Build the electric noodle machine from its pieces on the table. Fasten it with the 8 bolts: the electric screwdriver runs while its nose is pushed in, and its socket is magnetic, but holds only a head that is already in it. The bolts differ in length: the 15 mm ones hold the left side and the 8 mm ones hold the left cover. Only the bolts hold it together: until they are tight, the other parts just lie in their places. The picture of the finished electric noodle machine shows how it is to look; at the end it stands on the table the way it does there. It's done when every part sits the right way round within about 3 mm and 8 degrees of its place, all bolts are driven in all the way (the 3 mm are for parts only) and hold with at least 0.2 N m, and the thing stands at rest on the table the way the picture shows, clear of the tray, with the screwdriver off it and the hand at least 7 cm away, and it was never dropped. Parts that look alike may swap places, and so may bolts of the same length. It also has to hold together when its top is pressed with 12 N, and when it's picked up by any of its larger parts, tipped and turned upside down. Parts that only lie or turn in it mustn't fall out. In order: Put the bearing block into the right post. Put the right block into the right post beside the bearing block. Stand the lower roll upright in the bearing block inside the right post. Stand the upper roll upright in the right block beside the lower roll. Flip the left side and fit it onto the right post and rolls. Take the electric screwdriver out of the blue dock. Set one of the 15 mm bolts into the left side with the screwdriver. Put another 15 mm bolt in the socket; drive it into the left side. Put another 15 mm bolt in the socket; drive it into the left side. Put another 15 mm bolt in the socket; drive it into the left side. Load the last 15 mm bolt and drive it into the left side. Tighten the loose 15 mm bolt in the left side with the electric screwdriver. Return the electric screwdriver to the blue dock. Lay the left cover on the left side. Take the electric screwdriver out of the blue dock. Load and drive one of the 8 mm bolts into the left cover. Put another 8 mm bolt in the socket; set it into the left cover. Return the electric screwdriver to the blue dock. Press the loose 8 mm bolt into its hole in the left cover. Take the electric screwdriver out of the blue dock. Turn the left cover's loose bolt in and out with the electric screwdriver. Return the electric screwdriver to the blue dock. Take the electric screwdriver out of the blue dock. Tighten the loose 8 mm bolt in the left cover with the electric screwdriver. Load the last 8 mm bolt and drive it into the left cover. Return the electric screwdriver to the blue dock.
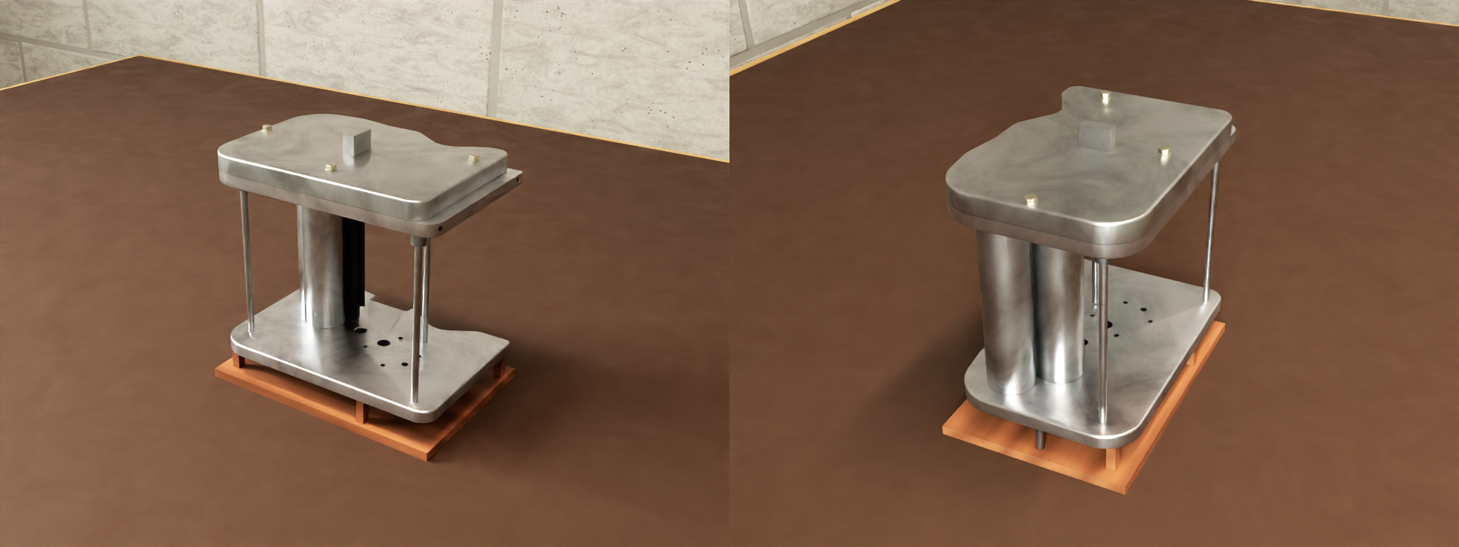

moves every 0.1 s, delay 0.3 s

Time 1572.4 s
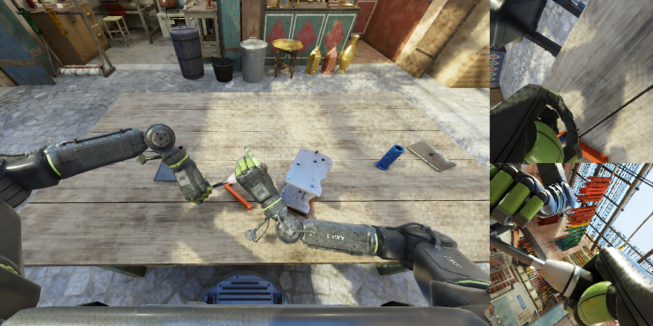C550 R499599333475515596445417499000t515543622i521549625m504544621r488547622l473589609e600603272 L471620322542584535485469594000t518461607i520449608m506455563r490457556l478459551e389561288 E500550

hold
hold
hold
Lt500496497
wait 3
L500499499497502500500
